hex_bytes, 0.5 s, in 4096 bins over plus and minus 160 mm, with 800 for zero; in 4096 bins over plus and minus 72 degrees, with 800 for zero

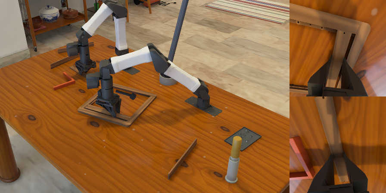R -386 1014 1878, 0 100 0, 74 0 67, 31. L -153 1007 1434, 0 100 0, -45 0 -89, 31. Camera 1026, -1 54 84, 100 2 0

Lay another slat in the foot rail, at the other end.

800800800800800800B7F7FE7C97FB80E8107FB6B4
